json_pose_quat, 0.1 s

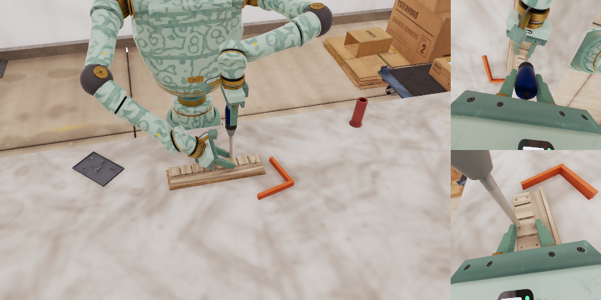R 471 55 791, 0 80 -59, 100 0 0, 40. L 459 62 966, 0 0 -100, -100 -1 0, 37. Base. Camera 1365 -165 1711, -71 16 -69, 22 98 0
{"right": {"position": [0.471, 0.055, 0.791], "rotation": [0.320, -0.631, -0.632, -0.317], "gripper": 0.040}, "left": {"position": [0.459, 0.062, 0.966], "rotation": [0.002, 0.710, -0.705, -0.002], "gripper": 0.037}, "base": [0.000, 0.000, 0.000]}

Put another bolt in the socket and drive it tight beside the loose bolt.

{"right": {"position": [0.471, 0.055, 0.792], "rotation": [0.321, -0.630, -0.631, -0.318], "gripper": 0.001}, "left": {"position": [0.459, 0.063, 0.965], "rotation": [0.003, 0.709, -0.705, 0.000], "gripper": 0.027}}
